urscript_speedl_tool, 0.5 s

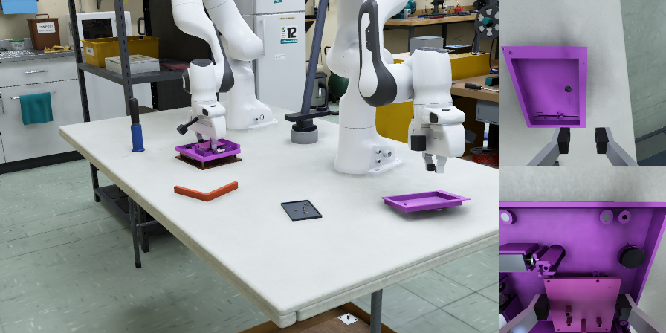R -170 507 1855, 0 100 0, -58 0 82, 70. L 432 431 1275, 4 98 -17, 21 -17 -96, 28. Camera 555, -1 31 95, 100 4 0

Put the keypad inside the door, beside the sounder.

speedl(in_tool([-0.002, 0.000, 0.007, 0.00, 0.00, 0.00]), a=5) # right
rq_move(63) # right
speedl(in_tool([0.000, 0.000, 0.000, 0.00, 0.00, 0.00]), a=5) # left
rq_move(163) # left
